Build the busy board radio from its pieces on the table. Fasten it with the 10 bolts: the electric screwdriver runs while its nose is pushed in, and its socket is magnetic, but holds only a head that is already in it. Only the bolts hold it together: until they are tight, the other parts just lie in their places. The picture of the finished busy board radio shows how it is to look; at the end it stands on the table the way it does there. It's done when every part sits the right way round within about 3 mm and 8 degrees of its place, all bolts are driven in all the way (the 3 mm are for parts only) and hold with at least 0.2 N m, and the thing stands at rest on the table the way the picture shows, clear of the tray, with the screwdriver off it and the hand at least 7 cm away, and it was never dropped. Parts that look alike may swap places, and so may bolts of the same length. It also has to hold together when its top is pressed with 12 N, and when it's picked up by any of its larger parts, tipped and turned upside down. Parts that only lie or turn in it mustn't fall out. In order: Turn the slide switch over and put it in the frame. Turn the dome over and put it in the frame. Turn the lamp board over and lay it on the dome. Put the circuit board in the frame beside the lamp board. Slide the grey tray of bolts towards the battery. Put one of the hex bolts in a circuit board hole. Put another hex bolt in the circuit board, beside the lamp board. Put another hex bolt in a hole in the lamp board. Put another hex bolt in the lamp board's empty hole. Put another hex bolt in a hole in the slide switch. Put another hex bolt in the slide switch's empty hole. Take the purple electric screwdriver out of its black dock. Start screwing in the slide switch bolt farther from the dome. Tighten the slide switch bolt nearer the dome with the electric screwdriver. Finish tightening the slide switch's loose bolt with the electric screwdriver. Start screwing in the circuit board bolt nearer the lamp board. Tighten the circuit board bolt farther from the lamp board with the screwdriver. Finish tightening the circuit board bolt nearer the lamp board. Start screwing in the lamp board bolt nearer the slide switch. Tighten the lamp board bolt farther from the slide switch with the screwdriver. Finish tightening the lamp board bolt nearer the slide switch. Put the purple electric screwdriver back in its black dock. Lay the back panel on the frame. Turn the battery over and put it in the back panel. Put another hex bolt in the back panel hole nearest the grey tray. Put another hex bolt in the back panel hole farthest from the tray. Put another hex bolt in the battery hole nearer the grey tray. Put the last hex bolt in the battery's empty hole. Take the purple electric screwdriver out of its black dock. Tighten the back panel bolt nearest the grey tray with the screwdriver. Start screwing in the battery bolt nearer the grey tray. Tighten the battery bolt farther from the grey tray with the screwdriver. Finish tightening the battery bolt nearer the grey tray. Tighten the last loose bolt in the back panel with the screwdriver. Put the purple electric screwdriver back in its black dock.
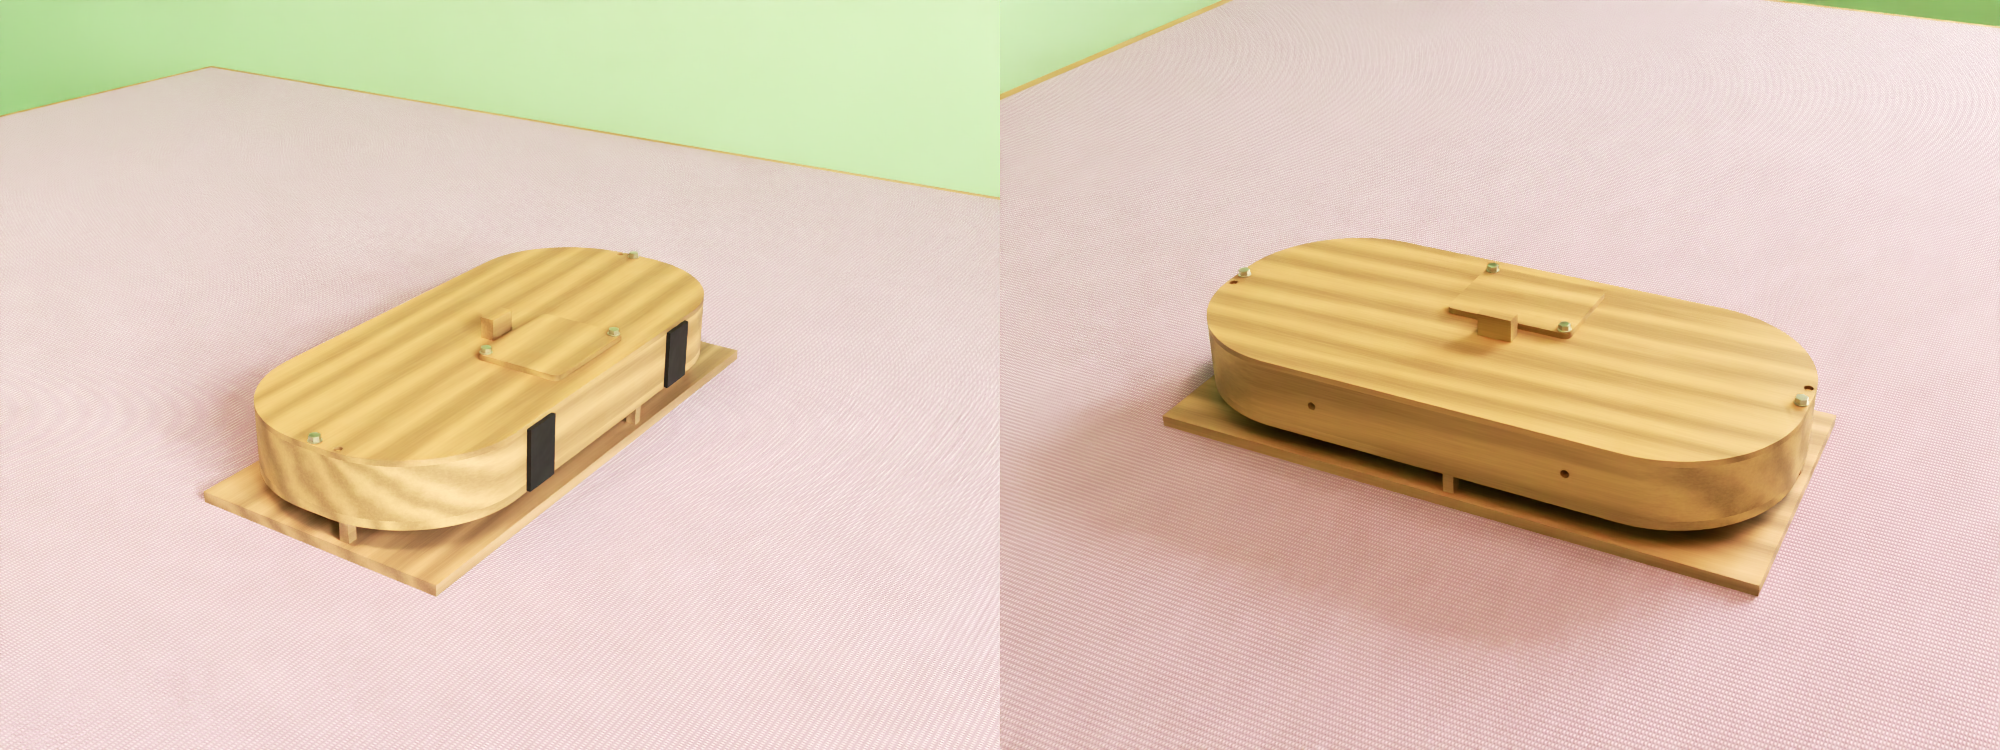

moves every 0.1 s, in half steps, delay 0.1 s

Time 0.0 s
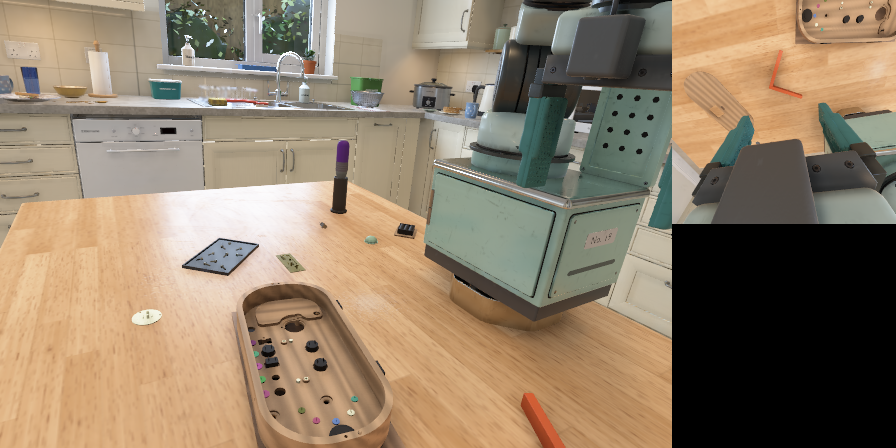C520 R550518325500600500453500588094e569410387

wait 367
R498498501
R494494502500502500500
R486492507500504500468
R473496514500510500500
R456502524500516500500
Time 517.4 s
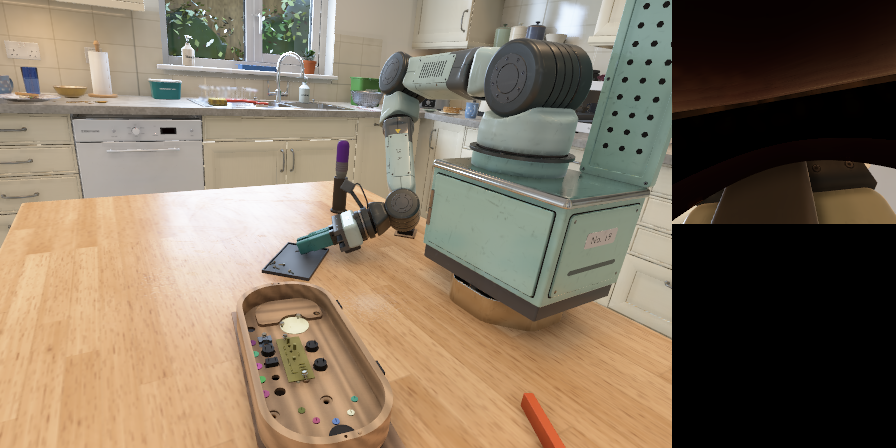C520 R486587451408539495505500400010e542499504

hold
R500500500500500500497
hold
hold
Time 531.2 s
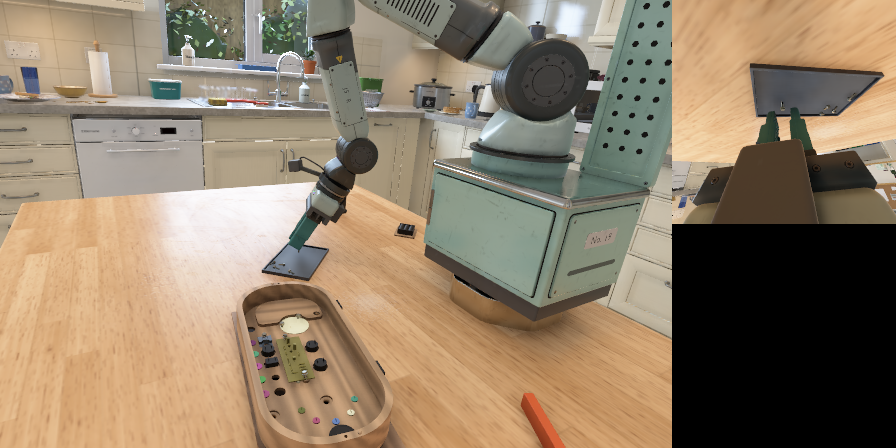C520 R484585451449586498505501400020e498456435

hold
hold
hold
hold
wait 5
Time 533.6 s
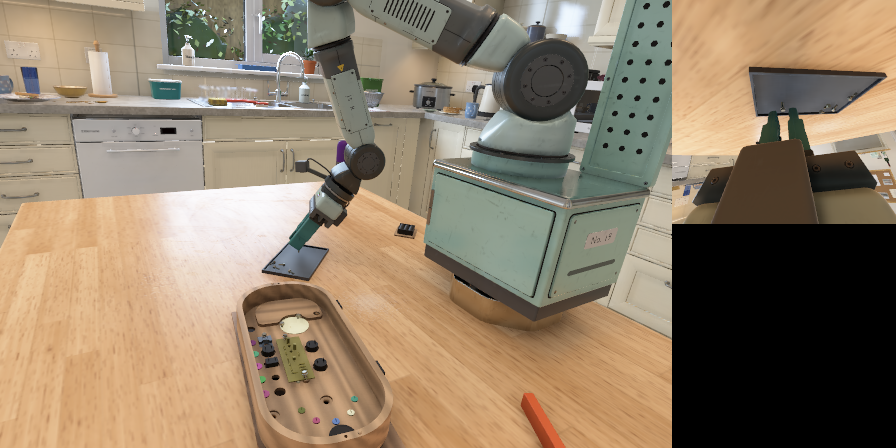C520 R484585451443582497505500400012e497459438

hold
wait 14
R499498498
hold
R499498498
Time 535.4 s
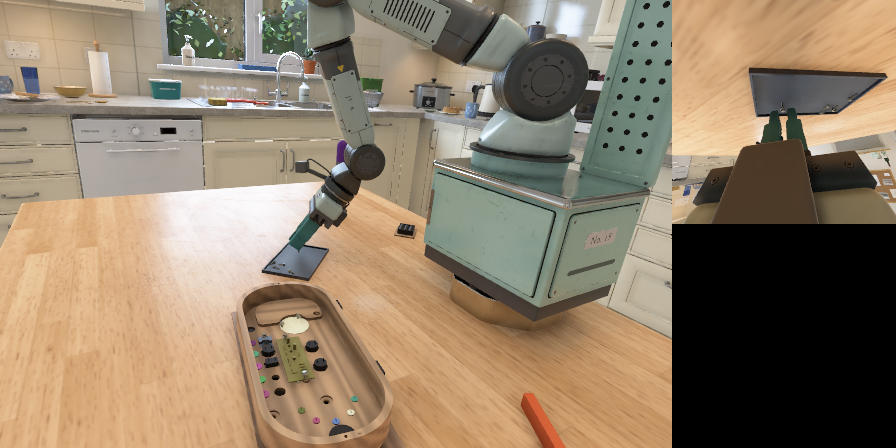C520 R484585451443582497505500400012e497459438

hold
R500500500500500500497
R500500500
hold
R500500500500500500497
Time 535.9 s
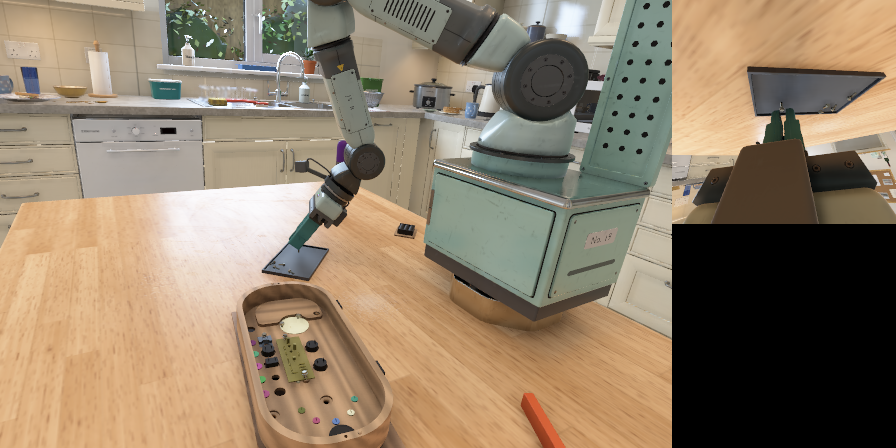C520 R484585450443582497505500400008e497459438

hold
hold
hold
hold
R500500500500500500505
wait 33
R500498500
R500490500
R499482496500498500500
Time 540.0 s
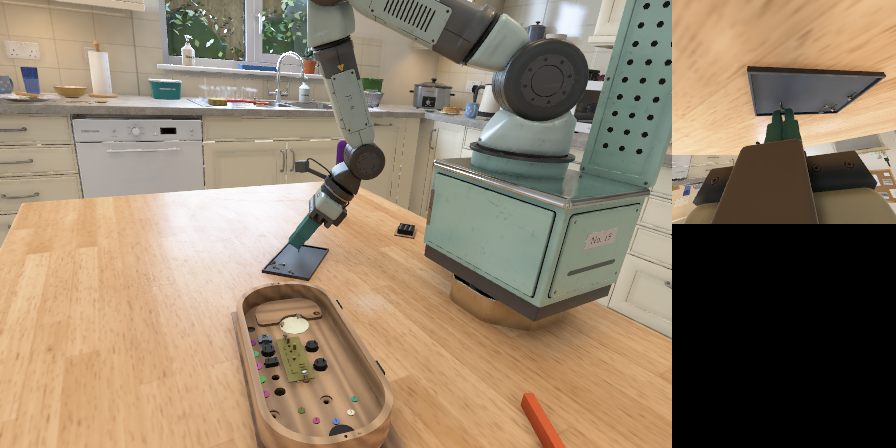C520 R484585450443582497505500400005e497459438

R499470485497492499500
R498462471493484498500
R498456454490474497500
R498458435486462496500
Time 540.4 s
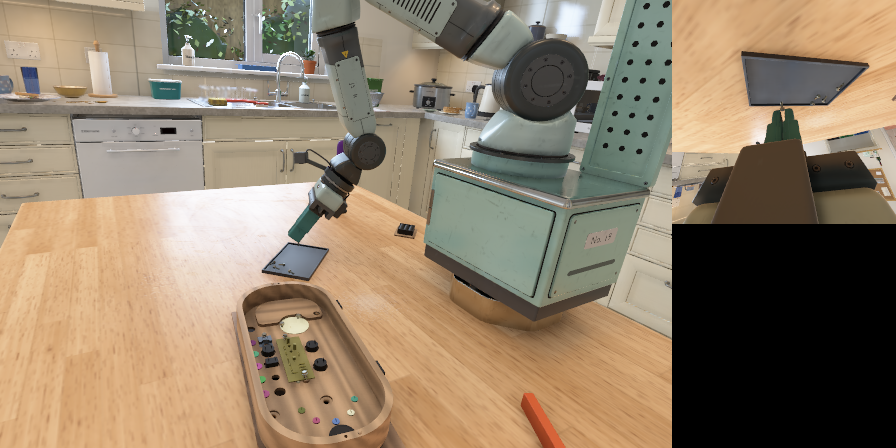C520 R483579447444582492511498401005e500452437

R496464412485448495500
R498474399485440493500
R498476388488434491500
R499476390491434493500
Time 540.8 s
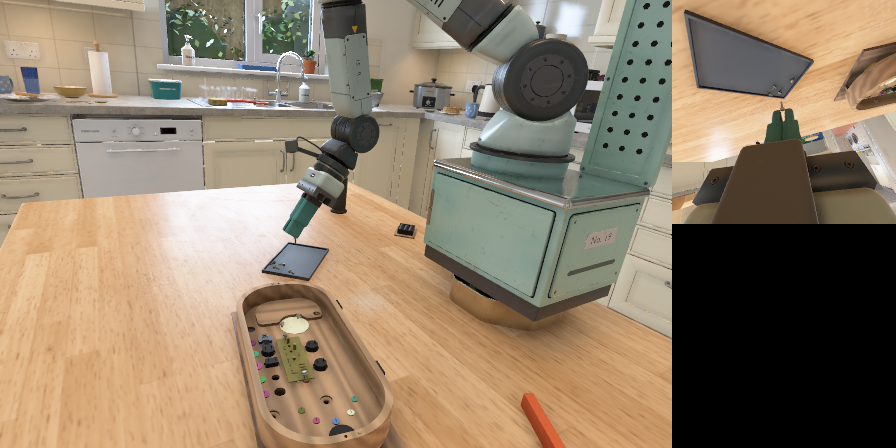C520 R483572430454582467543488411005e505443436

R499476390496432495500
R502478393501432496500
R502480397506434498500
R501484396508432499500
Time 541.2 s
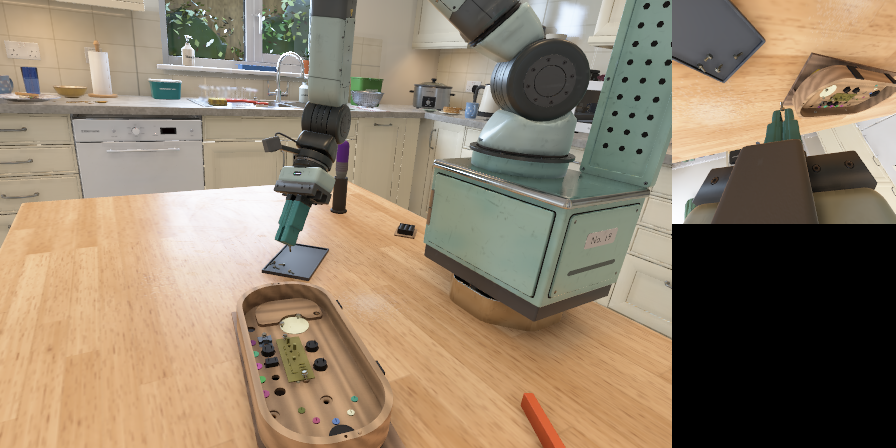C520 R483567408478583448578483440005e508439428

R500486398510436503500
R500488398513436506500
R497492403515438512500
R494498411514444514500
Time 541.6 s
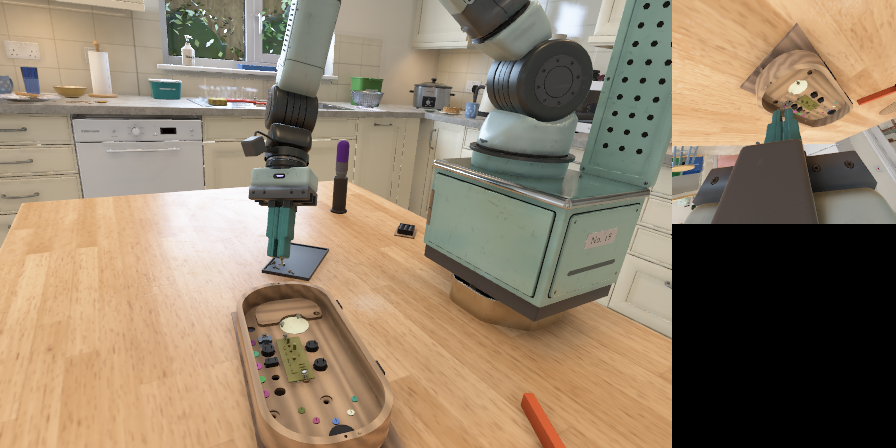C520 R483564387502586450598488482005e509436412

R493500422512452515500
R495502438511462513500
R496502459508474510500
R499502473505484507500
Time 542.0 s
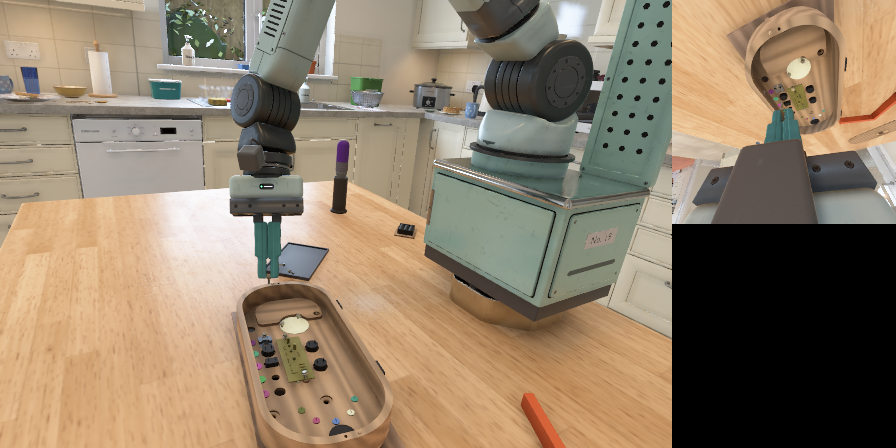C520 R482564371509591460599497516005e512437397

R500500487501492504500
hold
hold
hold
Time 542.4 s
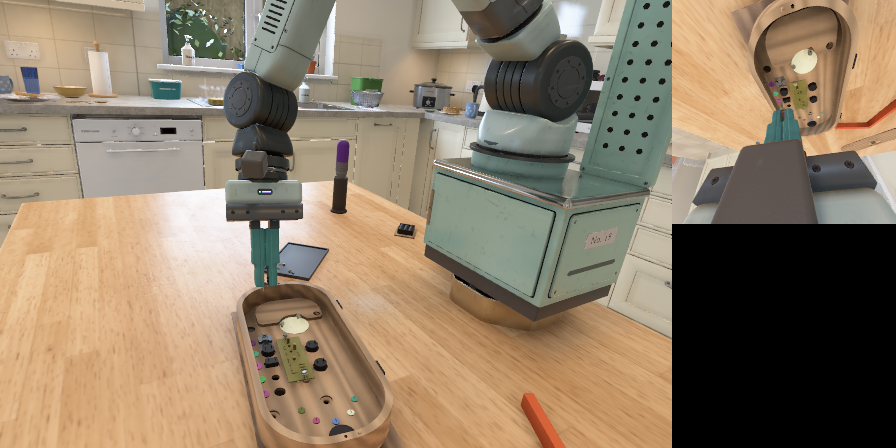C520 R482564367509592463597500524005e513437394

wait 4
R500506500
R503518501502500499500e485512512
R504534501e470522530
R503538497e462528543
